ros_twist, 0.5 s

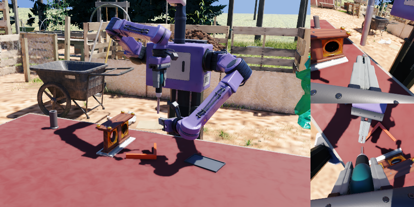R 449 75 306, 0 0 -100, 98 -18 0, 35. L 458 99 140, -53 -83 -17, -85 53 0, 2. Base. Camera 1642 650 593, -86 -43 -27, -45 89 2

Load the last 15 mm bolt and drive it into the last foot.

right_twist: {linear: {x: 0.001, y: 0.000, z: 0.000}, angular: {x: 0.00, y: 0.00, z: 0.00}}
right_gripper: {position: 0.025}
left_twist: {linear: {x: -0.002, y: -0.012, z: 0.002}, angular: {x: -0.07, y: 0.05, z: 0.02}}
left_gripper: {position: 0.004}
cmd_vel: {linear: {x: 0.000, y: 0.000}, angular: {z: 0.000}}
